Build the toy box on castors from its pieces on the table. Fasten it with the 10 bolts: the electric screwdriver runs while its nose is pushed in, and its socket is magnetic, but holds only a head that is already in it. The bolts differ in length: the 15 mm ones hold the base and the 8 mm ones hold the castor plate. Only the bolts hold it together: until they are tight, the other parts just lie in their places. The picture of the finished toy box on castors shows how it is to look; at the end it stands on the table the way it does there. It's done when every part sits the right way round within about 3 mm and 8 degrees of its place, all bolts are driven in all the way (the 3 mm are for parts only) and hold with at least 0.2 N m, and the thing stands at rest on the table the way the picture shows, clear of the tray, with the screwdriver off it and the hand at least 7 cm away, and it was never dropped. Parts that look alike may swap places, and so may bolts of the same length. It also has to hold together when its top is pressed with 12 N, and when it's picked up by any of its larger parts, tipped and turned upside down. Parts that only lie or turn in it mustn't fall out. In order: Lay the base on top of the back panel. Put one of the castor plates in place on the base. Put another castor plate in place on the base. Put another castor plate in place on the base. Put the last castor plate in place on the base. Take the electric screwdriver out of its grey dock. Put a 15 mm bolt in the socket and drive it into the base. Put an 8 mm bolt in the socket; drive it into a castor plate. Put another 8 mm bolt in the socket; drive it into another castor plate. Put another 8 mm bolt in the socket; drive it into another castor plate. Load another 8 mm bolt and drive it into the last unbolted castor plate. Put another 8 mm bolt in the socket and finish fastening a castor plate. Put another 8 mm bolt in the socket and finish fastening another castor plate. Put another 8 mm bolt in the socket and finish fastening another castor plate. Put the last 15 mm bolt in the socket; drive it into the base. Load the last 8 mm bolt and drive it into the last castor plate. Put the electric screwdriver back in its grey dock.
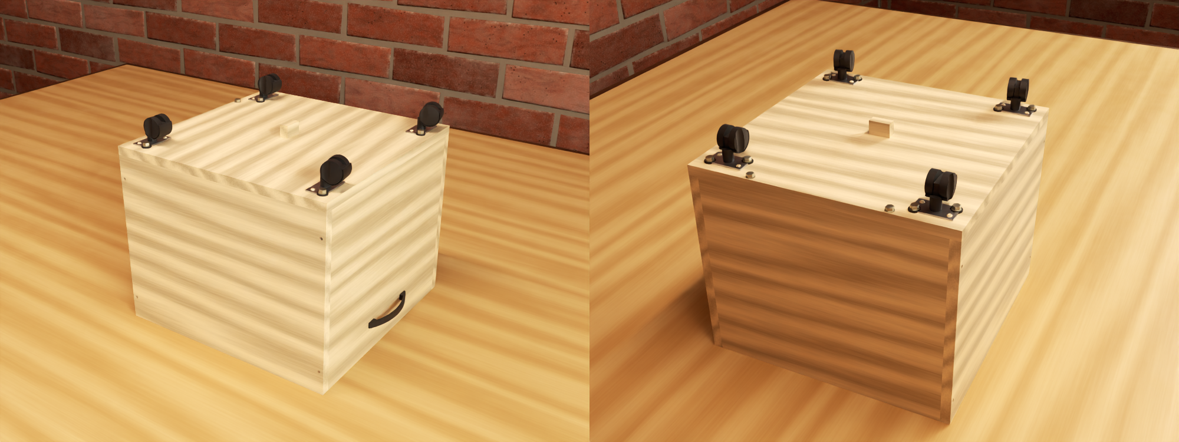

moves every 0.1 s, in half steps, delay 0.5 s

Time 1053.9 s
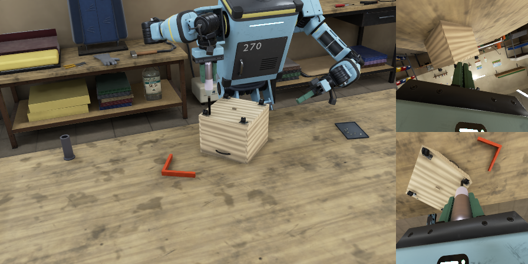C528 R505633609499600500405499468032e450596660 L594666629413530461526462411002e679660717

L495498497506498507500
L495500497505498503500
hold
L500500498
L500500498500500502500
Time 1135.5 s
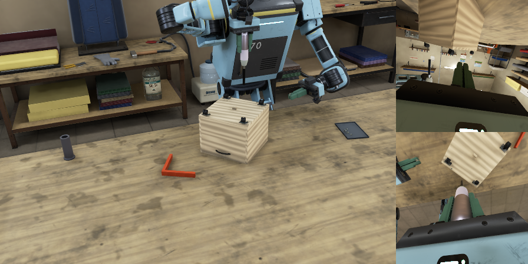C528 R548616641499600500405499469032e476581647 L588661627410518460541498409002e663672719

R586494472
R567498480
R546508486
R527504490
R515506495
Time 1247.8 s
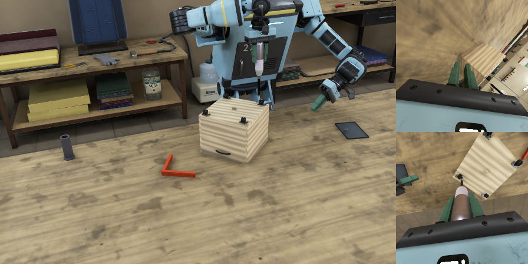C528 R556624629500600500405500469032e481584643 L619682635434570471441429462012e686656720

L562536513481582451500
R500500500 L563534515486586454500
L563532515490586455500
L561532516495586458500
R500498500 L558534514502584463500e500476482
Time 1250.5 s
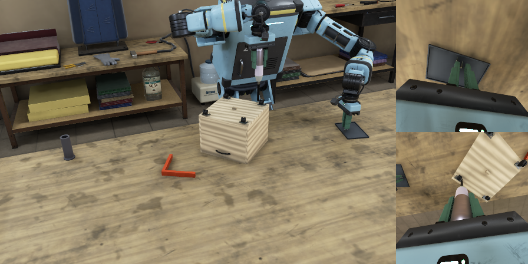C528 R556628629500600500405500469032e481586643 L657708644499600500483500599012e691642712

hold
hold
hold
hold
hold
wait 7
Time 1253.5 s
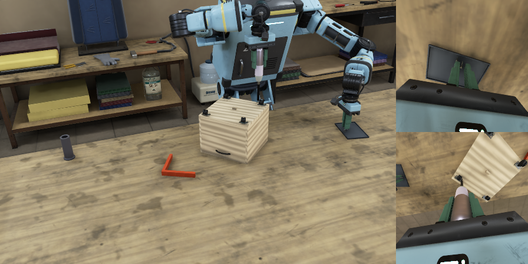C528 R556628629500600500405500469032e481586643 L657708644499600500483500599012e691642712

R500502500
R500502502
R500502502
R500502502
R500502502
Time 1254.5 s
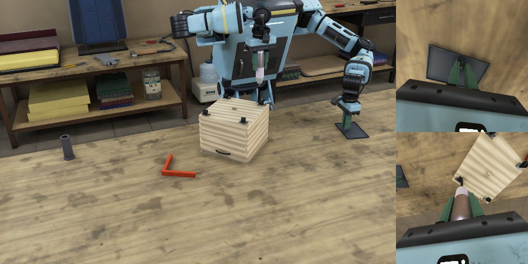C528 R557630628500600499405500469032e482587643 L657708644499600500483500599012e691641712

L500500498
R502502500
R502502502
R503502503 L500500500
R503502503
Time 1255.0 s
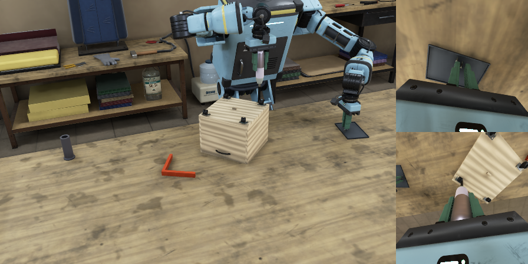C528 R557630628500600500405500468032e482587642 L657708644499600500483500599012e691642712

R503502503
hold
R500502500
R498504498
hold
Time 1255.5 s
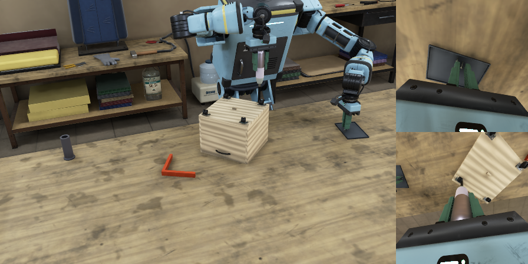C528 R557630628499600499405499469032e482587642 L657708643499600500483500599012e691642712

R500506500
hold
hold
hold
hold
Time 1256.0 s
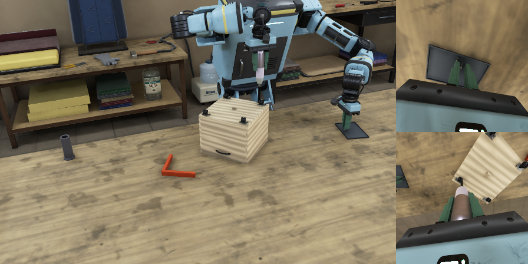C528 R557631628500600500405500469032e482588642 L657708643499600500483500599012e691642712

hold
R500500500
R502494502
R503490503
R505490503
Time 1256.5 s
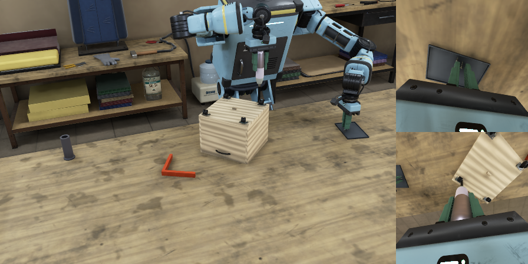C528 R557631628500600500405500469032e482588642 L657708643499600500483500599012e691642712

R504494501
hold
R502502500
R500502498
R499502496
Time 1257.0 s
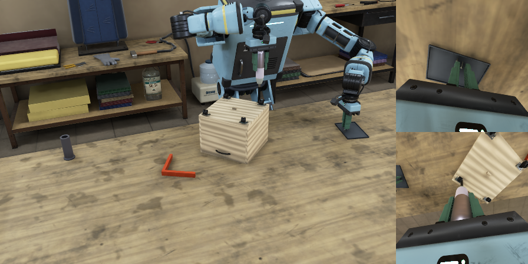C528 R557630628499600499405499469032e482587642 L657708643499600500483500599012e691642712

R497502495
hold
R499502496
R499502496
R502502498
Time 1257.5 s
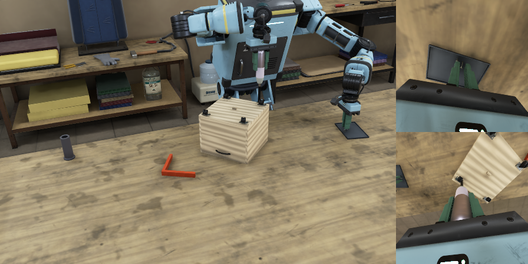C528 R557630628499600500405499468032e482587642 L657708643499600500483500599012e691642712

R504502499
R504502501
R505502503
R505502505
R503502505
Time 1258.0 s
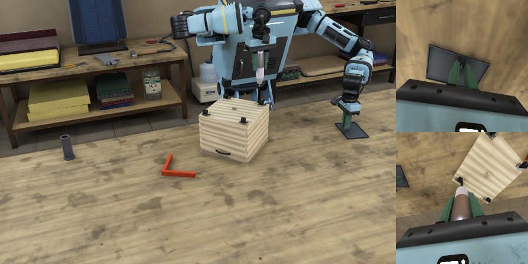C528 R557630628500600501405500469032e482588642 L657708644499600500483500599012e691642712

R500504502
R500504498
R500506498
R500506500
hold
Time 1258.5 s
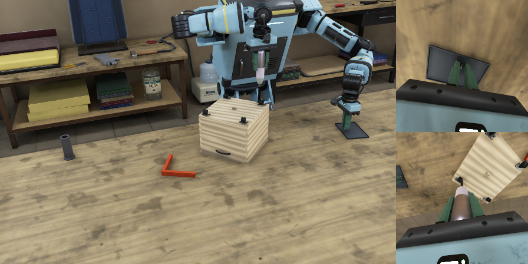C528 R557630628498600499405498469032e483587642 L657708643499600500483500599012e691642712

hold
hold
hold
hold
hold
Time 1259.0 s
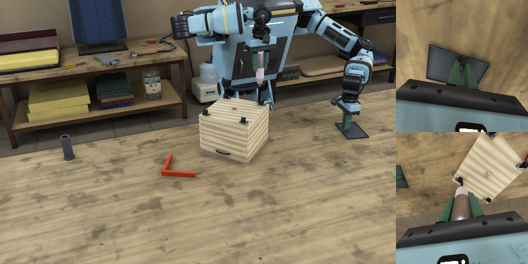C528 R557631628499600500405499469032e482588642 L657708643499600500483500599012e691642712

R500502500
R500498502
R498496502
hold
R498498502e497494503
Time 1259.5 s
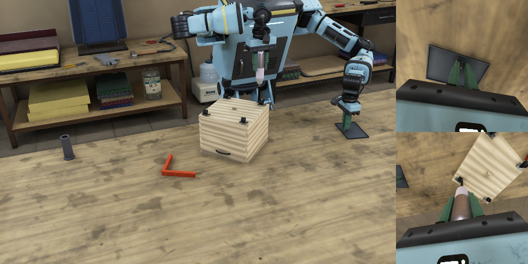C528 R557631628499600500405499469032e482588642 L657708643499600500483500599012e691642712

R500500502
R500502500
hold
R497504497
hold
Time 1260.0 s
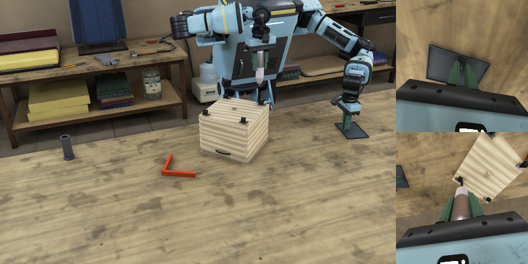C528 R557630629500600500405500469032e481587643 L657708643499600500483500598012e691641712

R497502495
R499502494
R501502494
R503496497
R505496503
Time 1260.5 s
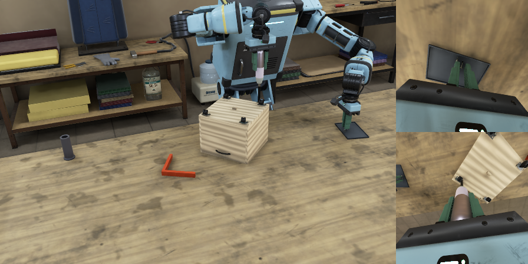C528 R556630628500600500405500468032e481587643 L657708643499600500483500599012e690641712

R505498505
R503498505
R503498503
R500500502
R498500500
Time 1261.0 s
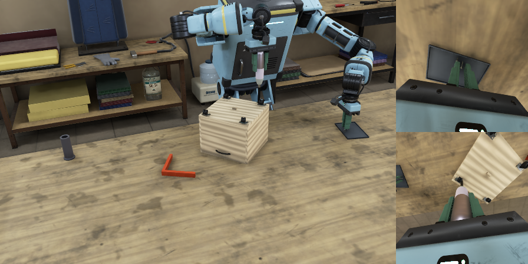C528 R557631628499600500405500469032e482587642 L657708643499600500483500599012e690641712

R498500498
hold
R500500500
R500500502
hold
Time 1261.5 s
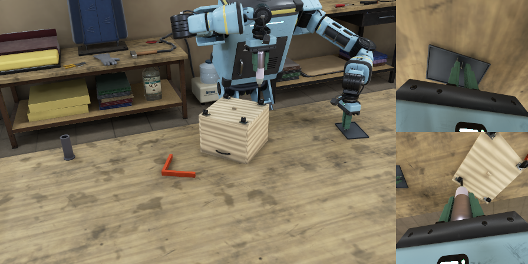C528 R557631628499600499405499469032e482587642 L657708643499600500483500599012e690641712

hold
hold
hold
hold
hold
hold
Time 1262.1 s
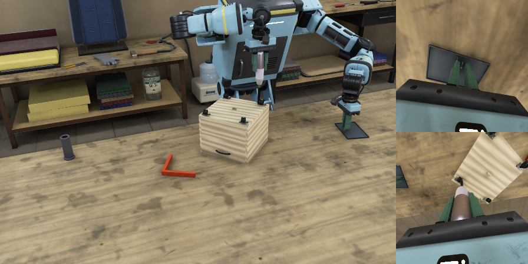C528 R556631628500600499405499469032e481588643 L657708643499600500483500599012e690641712

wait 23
L504502501
R498502502 L511504504
R498506502 L515506505
R500508502 L509506502
R500512502 L502506500
R500514502 L500506498
L502506498
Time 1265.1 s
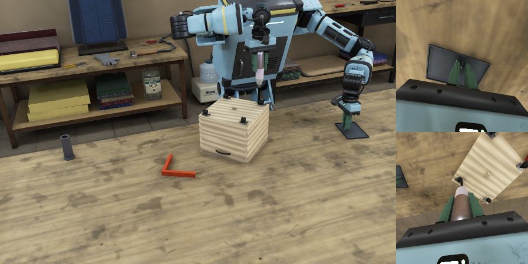C528 R556631628500600499405500468032e481588643 L658709644500600500483500598012e691641713

R500510500 L502506498
L502506500
L500504500
hold
R502510500 L500502500
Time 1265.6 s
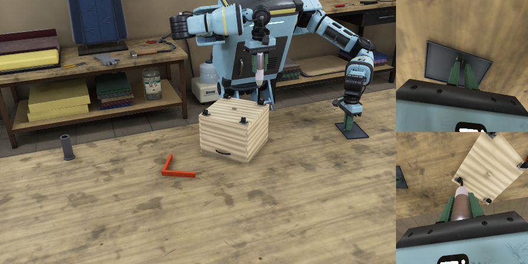C528 R556632629500600498405499469032e481588643 L659711644499600500483500599012e691642713

L500502500500500500488
hold
hold
hold
R500508500
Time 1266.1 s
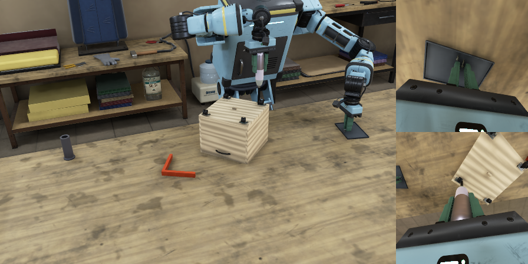C528 R556633628500600499405499469032e481588642 L659711644500600500483500599012e691642713

hold
hold
hold
hold
hold
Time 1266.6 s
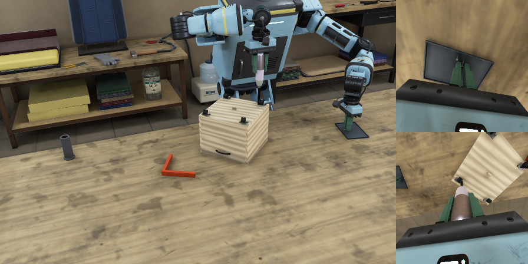C528 R557633628499600499405499468032e482588642 L659711644500600500483500599006e691642713

hold
L502494502
L503486503
L501490506500498500500
L500504508
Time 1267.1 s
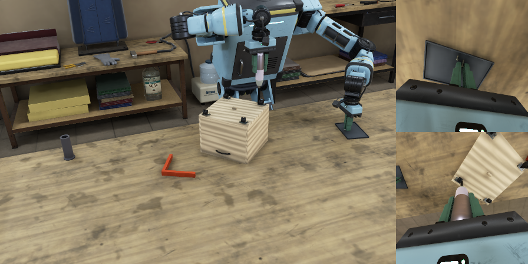C528 R556633628500600499405499469032e481588642 L659711644500600500483500599006e691642713

L499510506500498500500
L500508502
hold
L500502500500500500514
L498502500500500500506
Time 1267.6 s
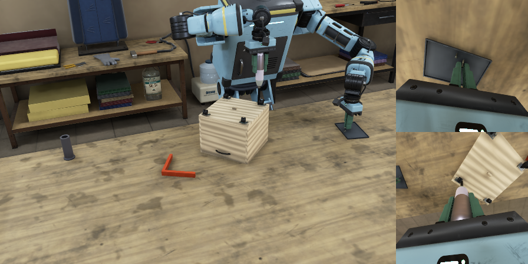C528 R556633628499600499405499469032e481588642 L660710645500600500482500598006e692642714

hold
hold
hold
hold
hold
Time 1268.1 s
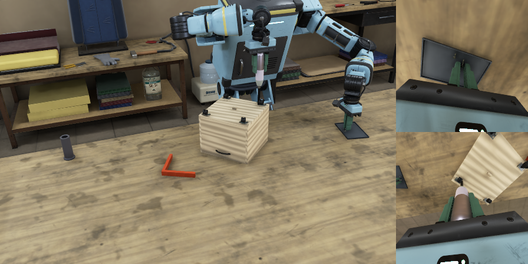C528 R556633628499600499405499468032e481588642 L660711646500600500481500598013e692642715

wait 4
L500498498
L496490499
L489482498500502500500
L487484499
L485492497500502500503
L489496498
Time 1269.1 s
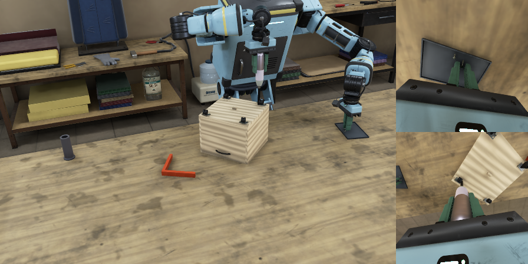C528 R557633628500600499405499468032e481588642 L659711646500600500481500598012e692642714

L494498499500502500494
L498500498
hold
hold
hold
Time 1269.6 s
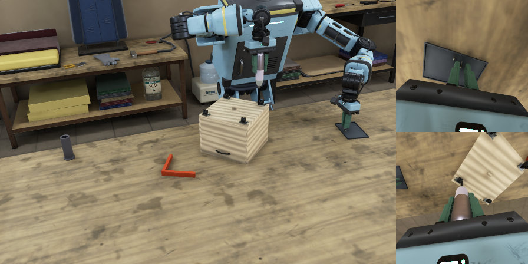C528 R556633628500600499405499468032e481588642 L656708645500600500483500598015e691642713

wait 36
L500502500
L500504500
L500506500
L500508500
L500508500
L500508500
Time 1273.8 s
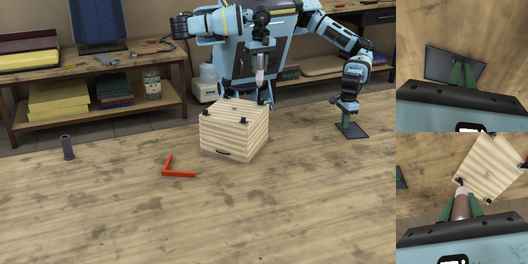C528 R556633628500600499405499469032e481588642 L656708645500600500483500599009e691642713

L500508500
L500506498
L500506498
L502506500
hold
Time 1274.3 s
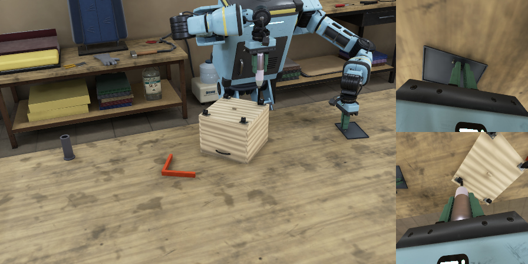C528 R556633628500600499405499469032e481588642 L656710645500600500483500599009e691642713

L502502500
L502502500500500500503
L500502500500500500503
L500504500500500500495
hold
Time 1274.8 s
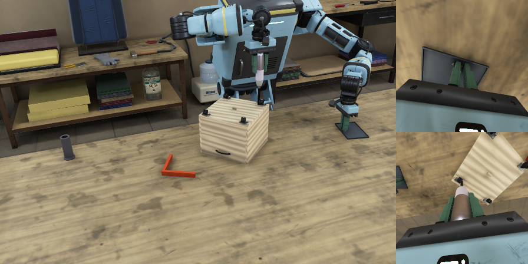C528 R556633628500600499405499469032e481588642 L656711645500600500483500599009e690643713

L500504500
hold
hold
hold
hold
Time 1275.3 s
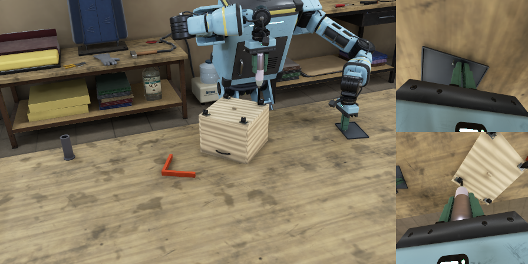C528 R556633628500600499405499469032e481588642 L656711645500600500483500599003e690643713

L502504500
L502504502
L504504501
L506504501
hold
L506504501
L506504501500500500495
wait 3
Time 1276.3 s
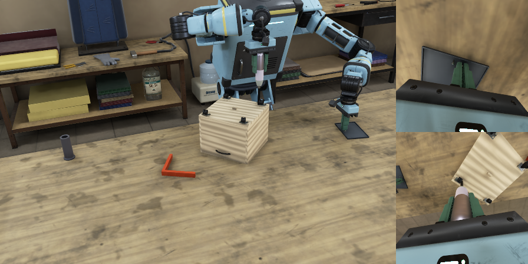C528 R556633628500600499405499469032e481588642 L656711645499600500483500599003e690643713

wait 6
L500502500
R500504500 L500486500
R500502498 L496468499500494502500
R500500498502496500500 L480460492496472511500
R500502500502494500500 L461464490494446522500
R500502500 L448466486496426531500e504508511
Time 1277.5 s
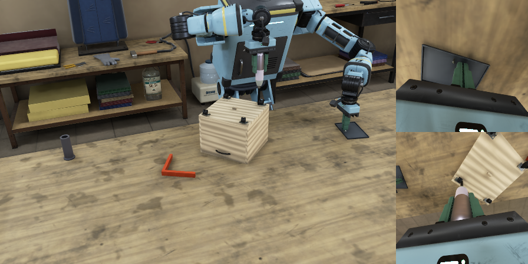C528 R556633628500600499405499469032e481588642 L657711645499600500483500599002e691643714

R500502502500498500500 L439464482499416541500
R500500502 L436462479503412544500
R500498500 L435462481510414547500
R500496500 L431462482517416550500
R500494500 L431464482521418553500
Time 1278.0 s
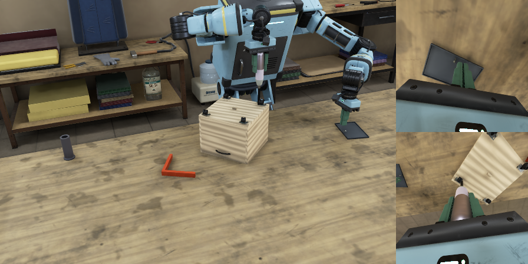C528 R556632628500600500406500466032e481588642 L651703644489599495456499590002e692643715

R500492500 L431466484526422554500e488526511
R500488500 L432464486530426557500
R500486500 L434462485535430558500
R502484500e500486502 L435460483541434561500
R500472500 L435458481546440562500e474532503
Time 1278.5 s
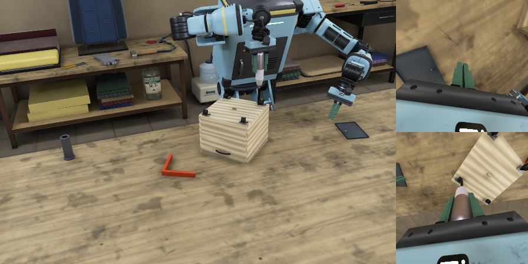C528 R556632628500600499406500466032e481589642 L634693638457588482412464530002e690650719

R498456500500502500500 L435456483549444565500
R507434503500504498500 L435452483551448567500
R519440504502506500500 L434468489557456568500
R556454502500504500500 L437458485559460567500
R589480504 L442454486561466567500
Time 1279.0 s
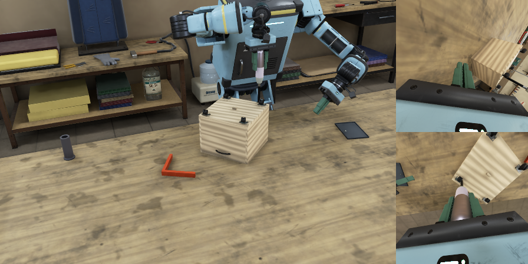C528 R556629628500600500406500466032e482586643 L615683634431566470448426459002e684659720

R601496503 L448460488556474564500
R597498502 L455466489548482555500
R578500500 L461474492537490541500
R557502498 L474480495524494528500
R536506496 L485490497514496516500
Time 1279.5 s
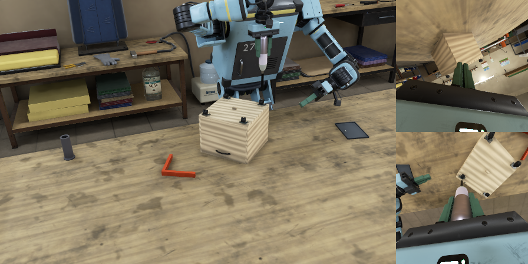C528 R564616629500600500405500468032e494579642 L598670630414534462518450415002e674667720

R522510497 L491494498508498509500
R510508498 L493496497505500505500
R504506499 L496496499503500503500
R500504498
R498504498 L498498500
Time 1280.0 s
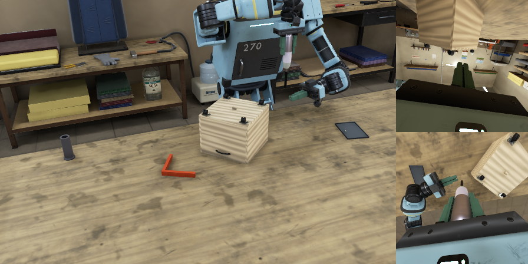C528 R586616629500600500405500468032e512578641 L588663627410512459541496409002e666672720

R498502500
hold
hold
R500498500
hold
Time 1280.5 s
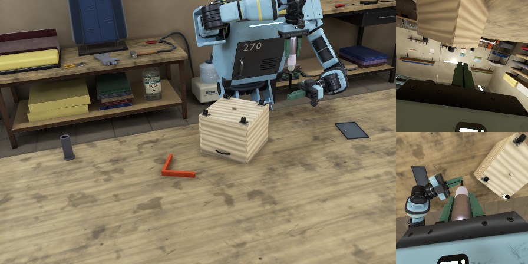C528 R588618628500600500405500469032e513579641 L587662627409510459541500409002e665672719

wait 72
R500500500
R500502498
R498504498e498496500
R498506498
R498508500
R498510500
R500506500
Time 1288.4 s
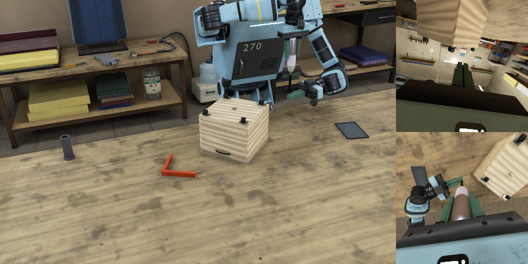C528 R588619628500600500405500468032e513580641 L587662627409510459541500409002e665672719

R500504500
R500504500
R500506498
R500508500
R500508500
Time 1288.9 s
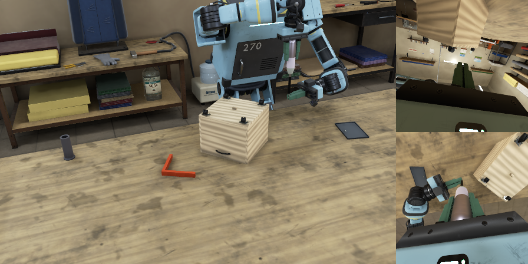C528 R587622628500600500405500468032e512580640 L587662627409510459541500409002e665672719

R500510500
R500512500
R500510500
R500508500
R500504502
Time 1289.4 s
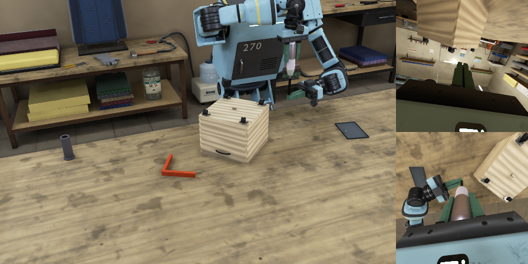C528 R587623628500600500405500469032e512581640 L587662627409511459541500409002e665672719

R502500502
R502496502
R502496500
R500496500 L500496502500500502500
hold
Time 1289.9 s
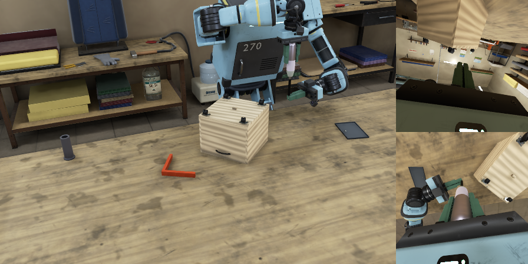C528 R587624627500600500405500468032e512582640 L587662627409511459541500409002e665672719

L500500500
hold
hold
hold
hold
